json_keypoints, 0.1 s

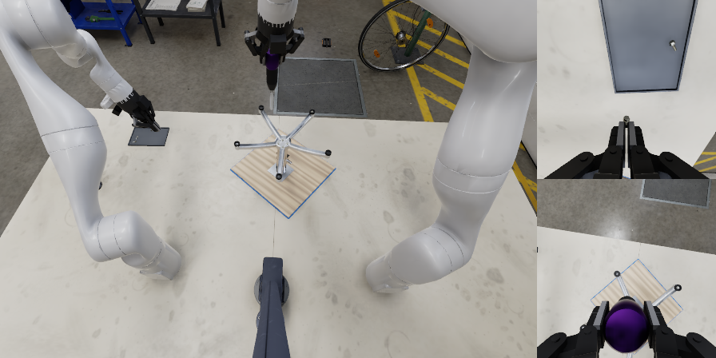R 492 26 1184, 36 7 -93, 17 -99 -1, 36. L 537 470 856, -5 -35 -94, 100 -4 -4, 2. Camera -93 4 1570, 51 3 -86, 6 -100 0
{"right": {"points": [448.9, 18.1, 1295.7, 487.1, 54.0, 1184.2, 496.4, -1.4, 1183.7]}, "left": {"points": [543.4, 511.7, 968.4, 547.9, 469.9, 855.5, 526.1, 470.7, 856.4]}}

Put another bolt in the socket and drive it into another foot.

{"right": {"points": [434.9, 62.6, 1294.4, 471.3, 98.4, 1183.3, 483.4, 53.3, 1182.5]}, "left": {"points": [534.9, 490.8, 977.0, 536.7, 437.3, 869.2, 517.4, 442.5, 868.1]}}
